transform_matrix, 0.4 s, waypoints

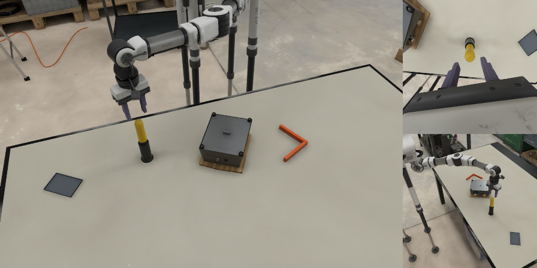R 685 -521 238, 0 0 -100, 34 -94 0, 48. Base. Camera 1526 -526 954, -67 18 -72, 30 95 -4
matrix: 0.941 0.337 0.002 0.685 0.337 -0.941 0.003 -0.521 0.002 -0.002 -1.000 0.238; gripper: 0.048
base: 0.000 0.000 0.000

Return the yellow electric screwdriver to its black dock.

done
